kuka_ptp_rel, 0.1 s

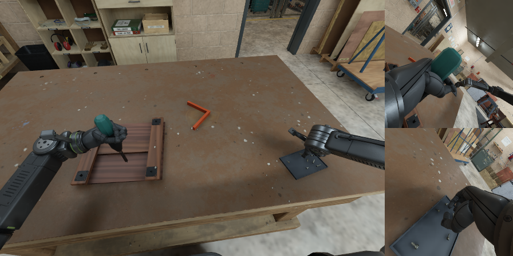R joints 58 79 -89 104 36 -69 109, 437 -492 24, 0 0 -100, 44 -90 0, 4, tips 15 27 91, 15 52 92, 5 36 62, -8 34 55, -18 32 50. L joints 17 43 -20 96 138 -64 4, 445 140 221, -50 -87 4, -87 49 -7, 0, tips 13 -39 97, 18 -20 93, 6 -34 63, -8 -32 62, -19 -31 60. Torso joints 690. Base. Camera 131 -10 597, 65 -8 -76, -12 -99 0

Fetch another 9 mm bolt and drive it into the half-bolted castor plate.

R: GRIP(4.0)
L: PTP_REL {A1 -1.29, A2 -0.19, A3 -0.44, A4 2.66, A5 -0.97, A6 2.18, A7 0.46}
